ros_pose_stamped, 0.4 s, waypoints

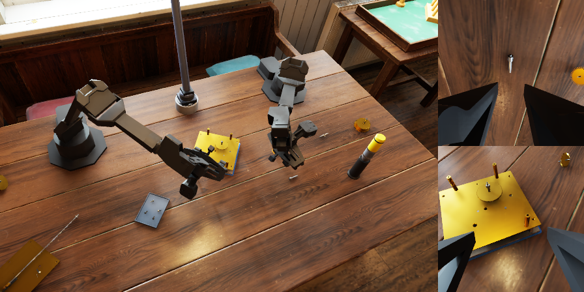R 391 -56 133, -42 61 -68, 82 57 0, 60. L 491 178 135, 3 37 -93, -100 -5 -5, 22. Camera 937 -359 1001, -54 31 -78, 42 91 7
right_pose: {position: {x: 0.3906, y: -0.0562, z: 0.1329}, orientation: {x: -0.426, y: -0.811, z: -0.186, w: 0.356}}
right_gripper: {position: 0.0600}
left_pose: {position: {x: 0.4909, y: 0.1776, z: 0.1346}, orientation: {x: -0.714, y: 0.674, z: 0.120, w: 0.148}}
left_gripper: {position: 0.0217}

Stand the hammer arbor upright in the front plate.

right_pose: {position: {x: 0.3906, y: -0.0564, z: 0.1328}, orientation: {x: -0.427, y: -0.810, z: -0.186, w: 0.356}}
right_gripper: {position: 0.0602}
left_pose: {position: {x: 0.4990, y: 0.1941, z: 0.0750}, orientation: {x: -0.710, y: 0.671, z: 0.157, w: 0.149}}
